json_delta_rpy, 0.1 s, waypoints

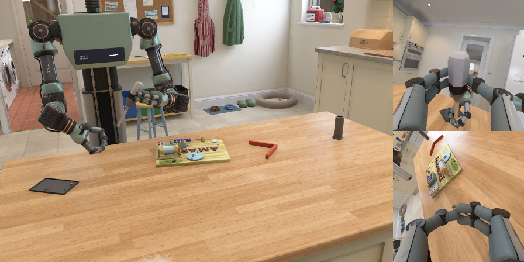R 504 -42 103, -4 77 -63, 69 -44 -58, 0, tips 0 -5 128, 12 4 129, -12 4 130. L 499 96 298, 35 -87 35, -93 -30 19, 27, tips 0 22 144, 12 -23 146, -12 -22 146. Base. Camera 1845 -94 617, -89 29 -34, 32 95 -4

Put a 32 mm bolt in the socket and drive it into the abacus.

{"right": {"position": {"x": -3.0, "y": 14.1, "z": 6.7}, "rotation": {"roll": 4.1, "pitch": 1.9, "yaw": -2.9}, "thumb": {"thumb_x": 0.0, "thumb_y": 3.0, "thumb_z": -1.0}, "index": {"index_x": 0.0, "index_y": -1.9, "index_z": -1.0}, "middle": {"middle_x": 0.0, "middle_y": -1.9, "middle_z": -1.0}}, "left": {"position": {"x": -0.4, "y": -0.4, "z": 0.9}, "rotation": {"roll": 0.0, "pitch": 0.1, "yaw": 0.2}, "grip": 0.10, "thumb": {"thumb_x": 0.0, "thumb_y": -31.0, "thumb_z": -15.0}, "index": {"index_x": 0.0, "index_y": 24.8, "index_z": -9.6}, "middle": {"middle_x": 0.0, "middle_y": 25.2, "middle_z": -10.2}}, "base": {"forward": -0.1, "left": -0.2, "turn_left": 0.0}}
